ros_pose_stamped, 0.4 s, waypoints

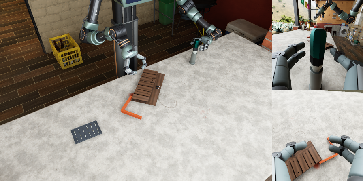R 549 -283 259, 69 13 -71, 19 -98 0, 47, tips 0 -32 130, 12 32 131, -12 32 131. L 409 290 149, 15 -99 0, -99 -15 0, 60, tips 0 40 145, 12 -38 147, -12 -37 147. Base. Camera 1264 -750 964, -60 38 -70, 53 85 0
right_pose: {position: {x: 0.5494, y: -0.2834, z: 0.2589}, orientation: {x: -0.920, y: -0.088, z: -0.379, w: 0.037}}
right_gripper: {position: 0.0470}
right_thumb: {thumb_x: 0.0000, thumb_y: -0.0325, thumb_z: 0.1297}
right_index: {index_x: 0.0115, index_y: 0.0316, index_z: 0.1305}
right_middle: {middle_x: -0.0115, middle_y: 0.0317, middle_z: 0.1307}
left_pose: {position: {x: 0.4086, y: 0.2896, z: 0.1493}, orientation: {x: 0.536, y: -0.459, z: 0.538, w: 0.461}}
left_gripper: {position: 0.0600}
left_thumb: {thumb_x: 0.0000, thumb_y: 0.0396, thumb_z: 0.1451}
left_index: {index_x: 0.0115, index_y: -0.0376, index_z: 0.1469}
left_middle: {middle_x: -0.0115, middle_y: -0.0374, middle_z: 0.1467}
base: {forward: 0.0000, left: 0.0000, turn_left: 0.000}

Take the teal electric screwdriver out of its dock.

right_pose: {position: {x: 0.5494, y: -0.2832, z: 0.2590}, orientation: {x: -0.920, y: -0.089, z: -0.379, w: 0.036}}
right_thumb: {thumb_x: 0.0000, thumb_y: -0.0331, thumb_z: 0.1297}
right_index: {index_x: 0.0115, index_y: 0.0312, index_z: 0.1304}
right_middle: {middle_x: -0.0115, middle_y: 0.0313, middle_z: 0.1306}
left_pose: {position: {x: 0.4087, y: 0.2905, z: 0.1493}, orientation: {x: 0.535, y: -0.459, z: 0.538, w: 0.461}}
left_gripper: {position: 0.0546}
left_thumb: {thumb_x: 0.0000, thumb_y: 0.0360, thumb_z: 0.1453}
left_index: {index_x: 0.0115, index_y: -0.0344, index_z: 0.1469}
left_middle: {middle_x: -0.0115, middle_y: -0.0346, middle_z: 0.1465}
